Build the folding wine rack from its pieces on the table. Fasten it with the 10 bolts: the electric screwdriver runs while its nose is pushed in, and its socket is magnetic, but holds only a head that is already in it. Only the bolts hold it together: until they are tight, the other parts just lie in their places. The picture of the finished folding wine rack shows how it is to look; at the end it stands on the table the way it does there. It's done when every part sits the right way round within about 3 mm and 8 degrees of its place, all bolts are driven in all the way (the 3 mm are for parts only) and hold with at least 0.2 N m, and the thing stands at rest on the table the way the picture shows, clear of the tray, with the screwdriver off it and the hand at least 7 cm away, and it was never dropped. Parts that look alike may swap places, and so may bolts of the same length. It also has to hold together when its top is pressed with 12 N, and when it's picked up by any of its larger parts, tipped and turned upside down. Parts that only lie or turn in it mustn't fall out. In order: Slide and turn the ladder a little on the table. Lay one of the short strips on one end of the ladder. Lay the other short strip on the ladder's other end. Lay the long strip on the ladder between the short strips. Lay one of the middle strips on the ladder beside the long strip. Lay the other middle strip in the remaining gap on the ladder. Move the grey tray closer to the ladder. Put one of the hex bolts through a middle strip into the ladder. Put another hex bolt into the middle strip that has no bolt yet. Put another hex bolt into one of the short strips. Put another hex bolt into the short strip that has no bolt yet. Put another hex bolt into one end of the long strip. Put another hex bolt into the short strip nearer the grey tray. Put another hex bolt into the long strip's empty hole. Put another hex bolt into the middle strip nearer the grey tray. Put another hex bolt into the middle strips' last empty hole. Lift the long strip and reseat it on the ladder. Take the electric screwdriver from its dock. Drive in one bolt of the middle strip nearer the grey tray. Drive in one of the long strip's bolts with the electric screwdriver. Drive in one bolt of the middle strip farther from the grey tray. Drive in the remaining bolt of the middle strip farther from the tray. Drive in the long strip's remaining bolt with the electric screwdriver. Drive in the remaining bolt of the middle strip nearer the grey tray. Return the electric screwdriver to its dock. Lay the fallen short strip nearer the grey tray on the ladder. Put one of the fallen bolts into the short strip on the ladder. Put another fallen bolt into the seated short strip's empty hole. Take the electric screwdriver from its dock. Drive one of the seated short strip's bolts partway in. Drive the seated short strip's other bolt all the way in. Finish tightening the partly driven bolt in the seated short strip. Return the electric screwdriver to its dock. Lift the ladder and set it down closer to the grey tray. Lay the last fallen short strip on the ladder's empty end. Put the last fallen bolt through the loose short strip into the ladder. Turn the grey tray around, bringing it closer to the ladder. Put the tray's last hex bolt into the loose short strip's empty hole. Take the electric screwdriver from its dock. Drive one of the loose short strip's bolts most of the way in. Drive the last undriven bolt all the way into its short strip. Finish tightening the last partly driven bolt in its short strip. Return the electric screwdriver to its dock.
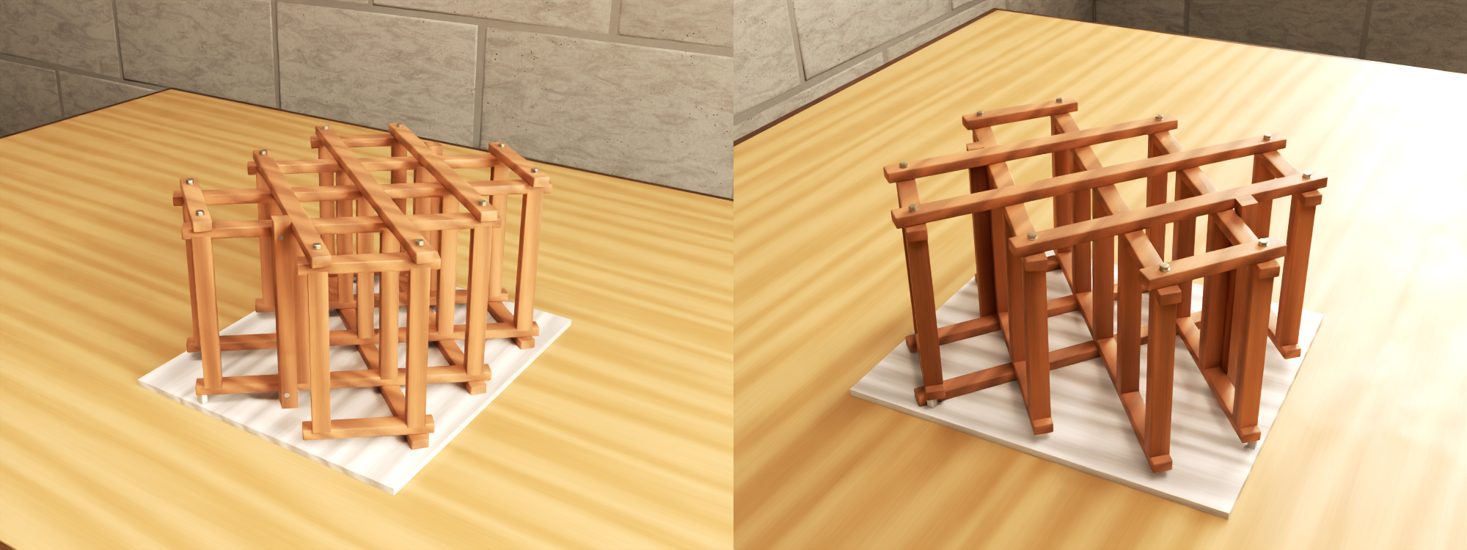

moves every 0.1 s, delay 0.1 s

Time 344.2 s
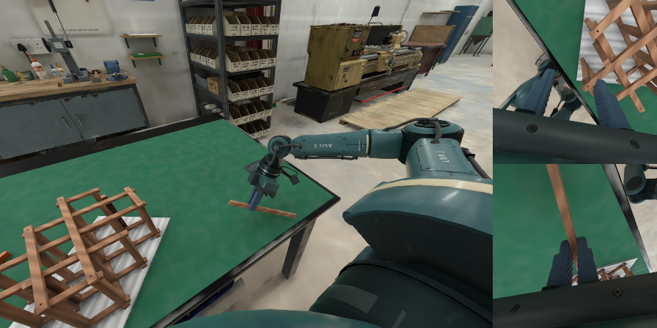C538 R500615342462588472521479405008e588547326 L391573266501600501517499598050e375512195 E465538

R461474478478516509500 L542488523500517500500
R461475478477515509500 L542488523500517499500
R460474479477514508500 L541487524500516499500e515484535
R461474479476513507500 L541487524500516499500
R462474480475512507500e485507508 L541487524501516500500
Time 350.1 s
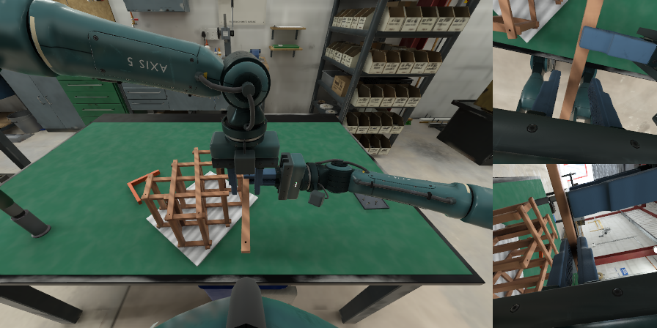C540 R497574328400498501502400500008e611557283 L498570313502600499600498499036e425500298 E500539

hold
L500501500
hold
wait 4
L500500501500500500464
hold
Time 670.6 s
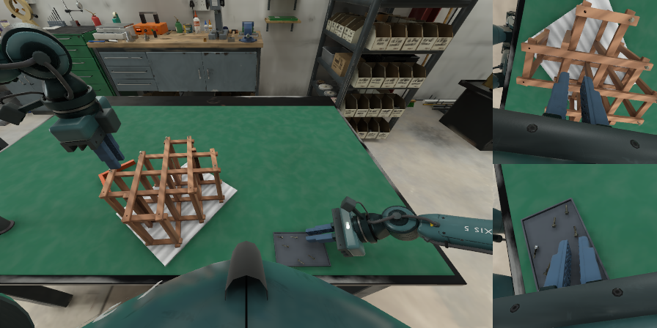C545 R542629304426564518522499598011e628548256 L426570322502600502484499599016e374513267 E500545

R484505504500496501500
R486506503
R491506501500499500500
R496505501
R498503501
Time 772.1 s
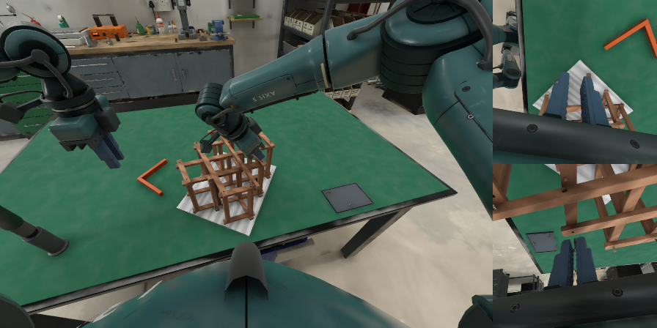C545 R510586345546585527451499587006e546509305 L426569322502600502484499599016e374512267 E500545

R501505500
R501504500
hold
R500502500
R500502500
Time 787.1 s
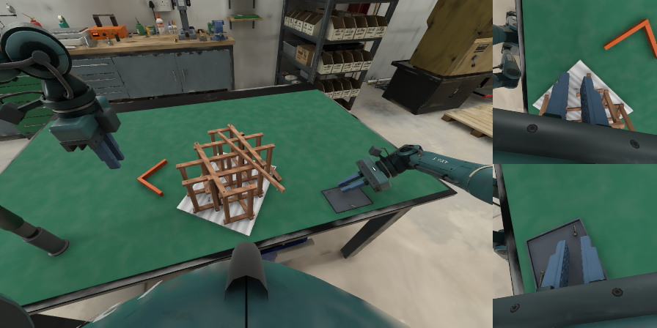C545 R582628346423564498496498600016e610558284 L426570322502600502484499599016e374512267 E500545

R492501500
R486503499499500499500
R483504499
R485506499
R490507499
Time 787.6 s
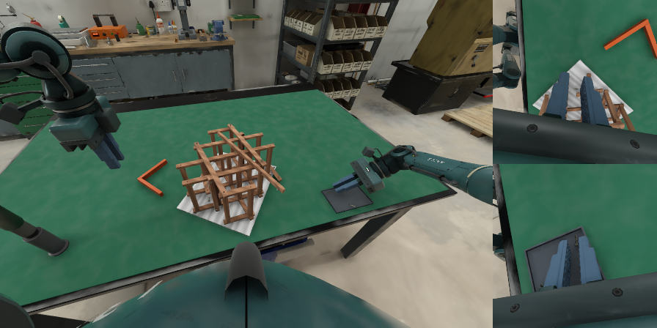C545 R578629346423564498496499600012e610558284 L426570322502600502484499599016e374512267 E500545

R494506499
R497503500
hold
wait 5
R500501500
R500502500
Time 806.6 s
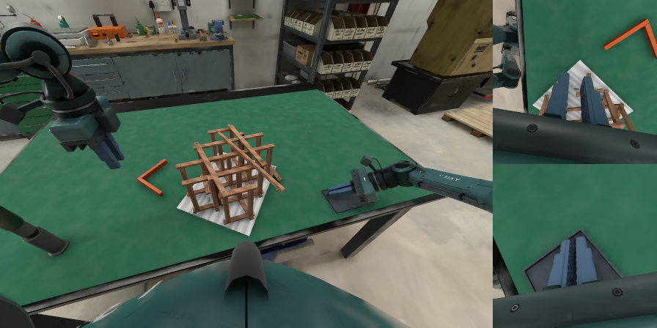C545 R574633344425564518522498598006e618557273 L426570322502600502484499599016e374512267 E500545

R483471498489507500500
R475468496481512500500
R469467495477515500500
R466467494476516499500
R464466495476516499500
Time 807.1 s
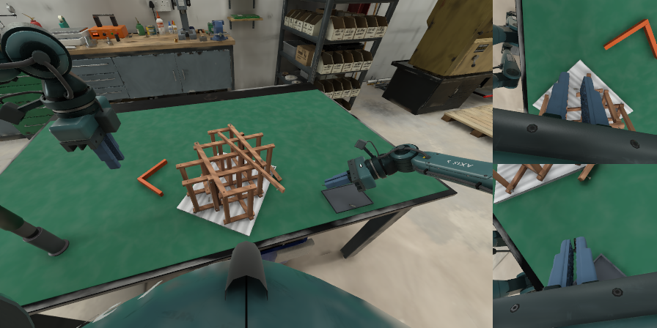C545 R564618343427567514536520591006e621547272 L426570322502600502484499599016e374512267 E500545

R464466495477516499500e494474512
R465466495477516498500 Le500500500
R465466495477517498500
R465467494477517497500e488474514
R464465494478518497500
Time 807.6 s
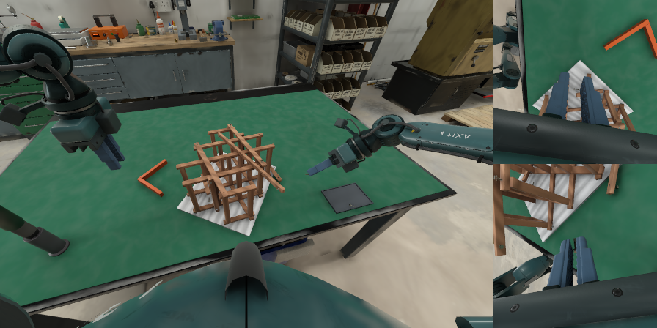C545 R545599340432573505560552561007e618535278 L426570322502600501483499599016e374513267 E500545

R464468494478518496500
R463473494478518495500
R460479494479518495500
R456486494479518495500e468475521
R453493493480519495500
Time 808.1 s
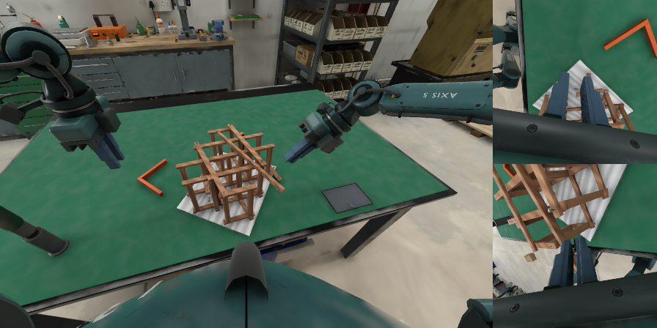C545 R526584338438578496576562519006e607520287 L426570322501600502484499599016e374512267 E500545

R451496493480519494500
R451498492480520493500
R451499492480520493500
R452499492481520493500
R451497492482519493500
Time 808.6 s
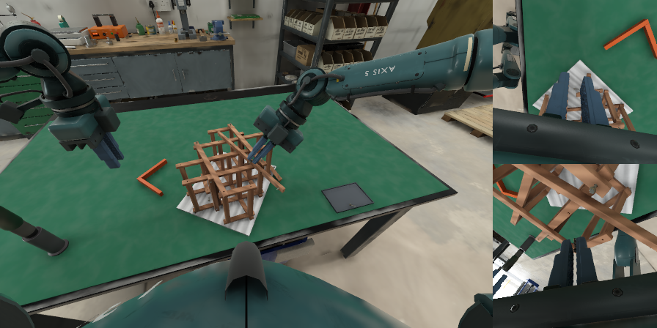C545 R498580334444582486580548464006e585509299 L426569322501600502484499599016e374512267 E500545

R450497493482520492500
R451497493482520491500
R453497492483521490500e445491502
R455498492483521490500
R461501493486518492500
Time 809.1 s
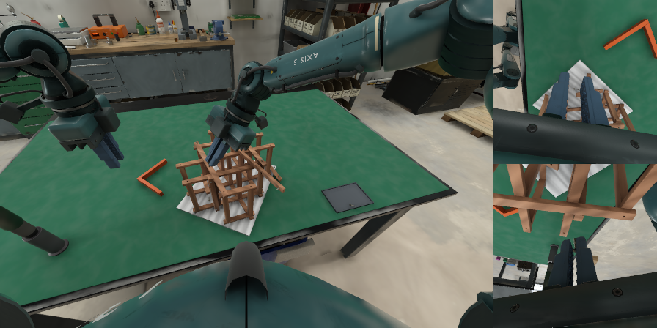C545 R472579331451584477564518426006e557504303 L426569322501600502484499599016e374512267 E500545

R468504495489514494500
R481508498494507497500
R491511499498502499500
R498512500e500510505
R500511500
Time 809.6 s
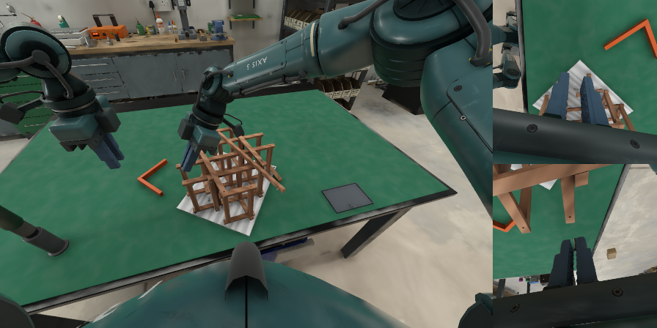C545 R458582329454585473549498413006e542507303 L426570322501600502484499599016e374512267 E500545

R501509500
R500505500
R500502500
hold
hold
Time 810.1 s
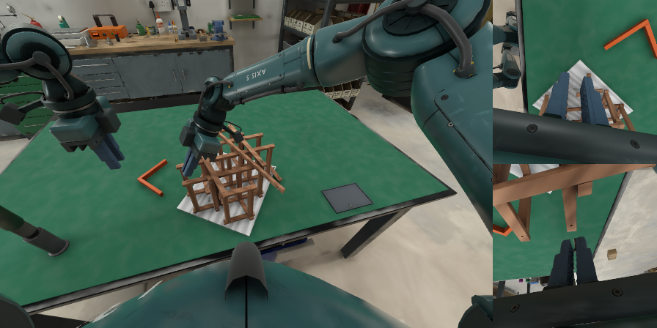C545 R458586329454585473549499413006e542510305 L426570322502600502484499599016e374513267 E500545

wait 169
R500499500
R500497500
R501493500
R504488499
R509485497
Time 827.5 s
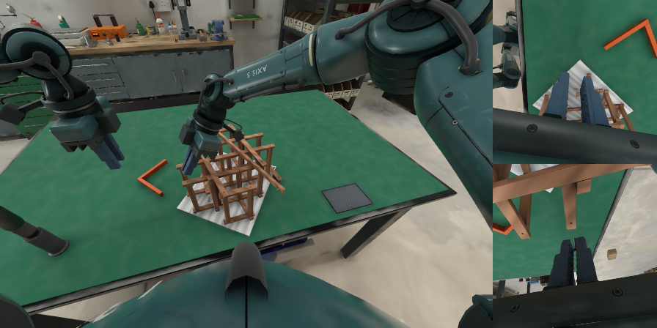C545 R458584329454585473549499413006e542509304 L426570322502600502484499599016e374512267 E500545

R519486493
R530489488499500500500
R540494486
R543499484
R538502485
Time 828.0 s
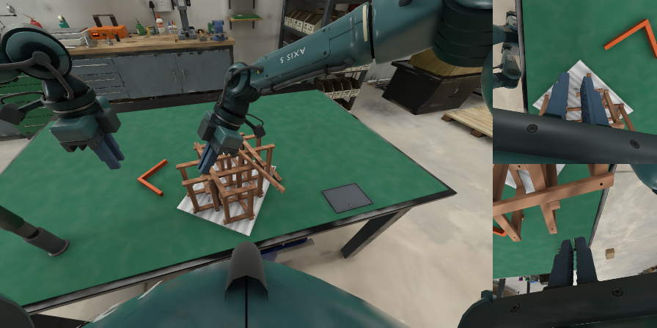C545 R472579324454584473549499413006e555501302 L426570322502600502484499599016e374513267 E500545

R529505488
R518509493
R510513497
R503513499
R500511500500501500500
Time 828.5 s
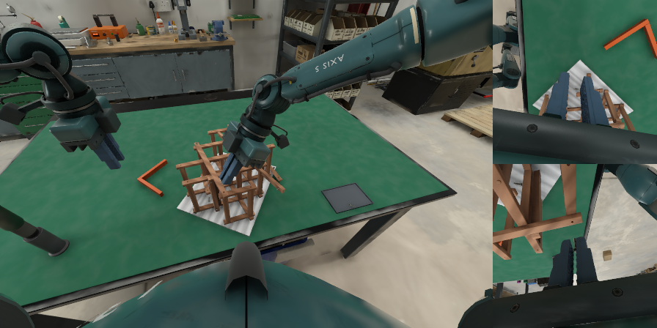C545 R484583319454584473549498413006e567499300 L426570322502600502483499599016e374513267 E500545

R500508500
R500505500
hold
R500501500
hold
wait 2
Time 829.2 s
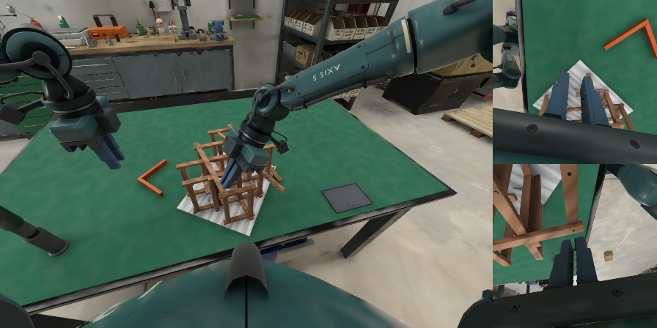C545 R484586319454585473548498412006e566501301 L426570322502600502484499599016e374512267 E500545

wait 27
R500501500
R500504500500500499500
R500506500
R500506500
R500505500
R500503500
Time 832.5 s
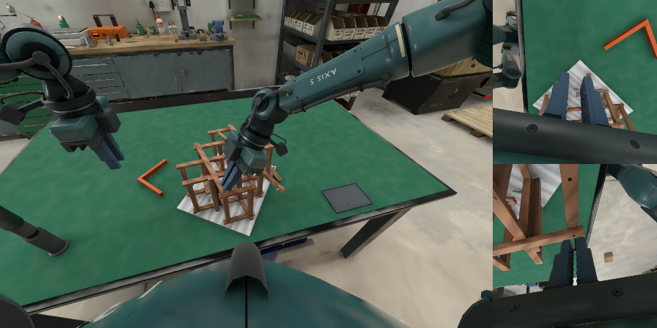C545 R484589319455585473548498412006e565502301 L426570322502600502484499599016e374512267 E500545

R500502501
R500502501
R500502500
R501502500
R501502499
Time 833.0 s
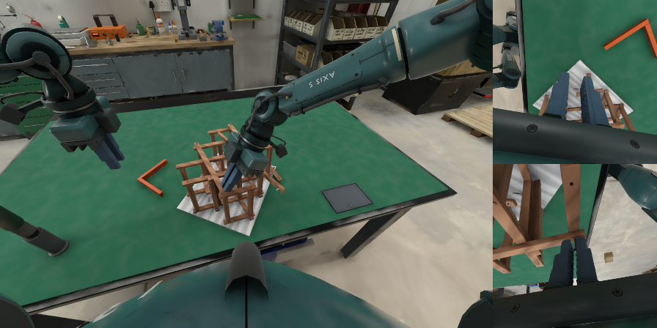C545 R484590319455585473548498412006e565503302 L426570322502600502484499599016e374512267 E500545

R500502500
R500503500
hold
R500502500
R500502500
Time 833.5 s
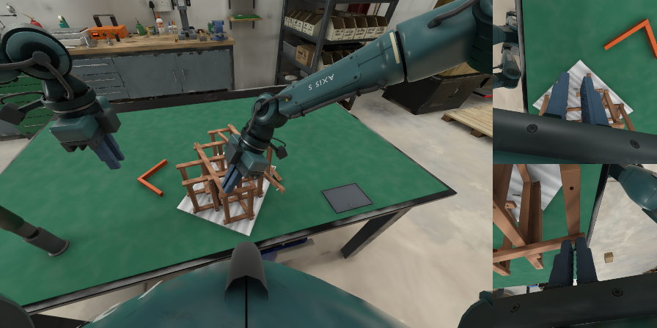C545 R484591319455585473548498412006e565503302 L426570322502600502484499599016e374512267 E500545

R500502500
R500502500
R500502500
R500502500
R500500500
hold
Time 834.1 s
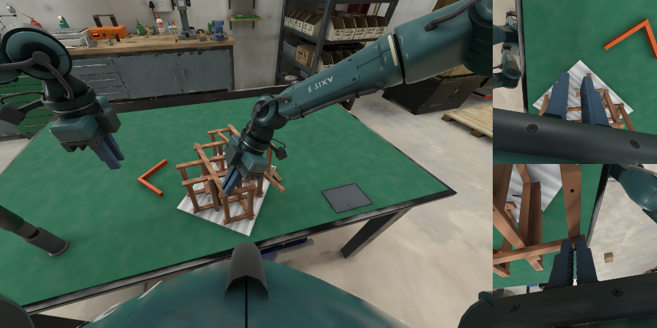C545 R484592319454585473548498412006e565504302 L426570322502600502484499599016e374512267 E500545

hold
hold
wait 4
R500500500500500500514
R500500500500500500510
hold
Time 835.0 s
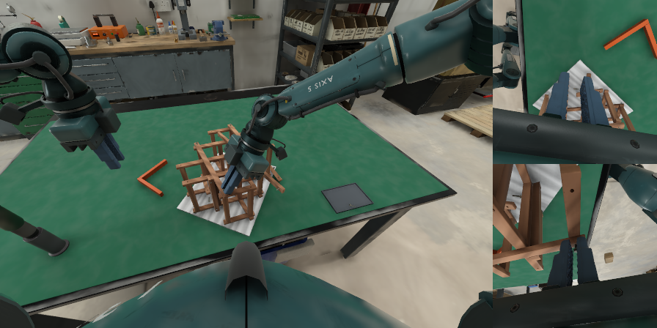C545 R484592319455585473548498412012e565504302 L426570322502600502484499599016e374512267 E500545

hold
hold
hold
R500499500
hold
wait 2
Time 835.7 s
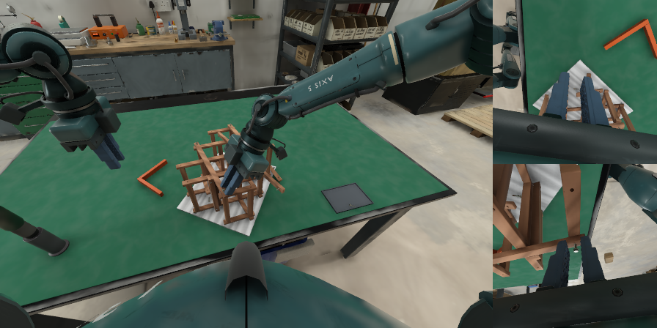C545 R484591319455585473548498412016e565504302 L426570322502600502484499599016e374512267 E500545

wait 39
L500500500500500500524
R501498500 L504500501500501500500
R502496501 L509501501500503500500
R504489502 L521502503500508500500
R506482504 L534503505500513500500
R512478504 L544503507500516500500
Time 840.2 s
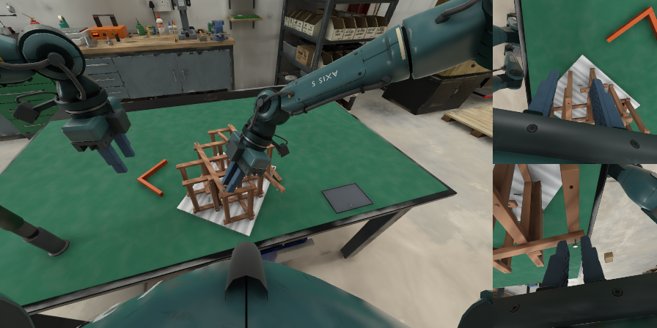C545 R485589320455585473548498412016e566502301 L431570322502600501489499599040e376511270 E500545

R519478504 L550504508500518500500
R530482503502500497500e524490488 L552505508500519500500e535488534
R540488502504499492500e530494487 L551505509500520499500
R547492501505499490500e536499486 L552505508500520499500
R551494500505499490500e540504485 L552505508500520500500
